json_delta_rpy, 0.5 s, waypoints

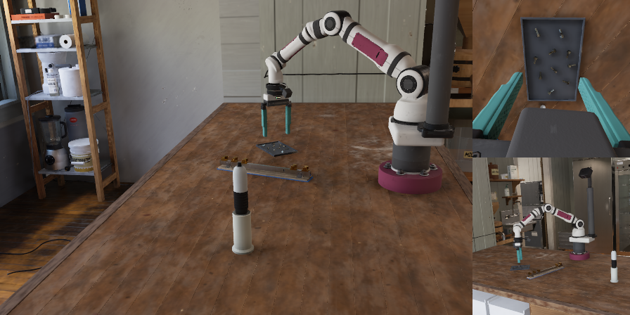R 416 -295 67, 0 1 -100, -87 -50 -1, 76. Camera 206 1356 516, 20 -93 -31, -98 -20 -4

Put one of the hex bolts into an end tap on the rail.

{"arm": {"position": {"x": 0.8, "y": 17.0, "z": -21.7}, "rotation": {"roll": 2.4, "pitch": 1.4, "yaw": 3.2}, "grip": 0.45}}
